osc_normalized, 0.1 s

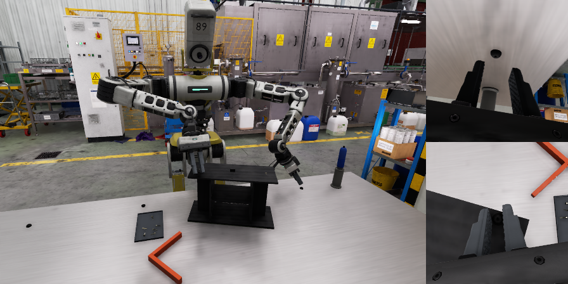R 500 -74 213, 57 8 -82, 14 -99 0, 16. L 370 423 46, 10 57 -82, -98 18 1, 32. Base. Camera 1197 -186 570, -92 21 -34, 22 97 1

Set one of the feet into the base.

[-0.001, -0.004, -0.013, 0.000, 0.000, 0.000, 0.77, 0.000, 0.000, 0.000, 0.000, 0.000, 0.000, 0.41, 0.000, 0.000, 0.000]
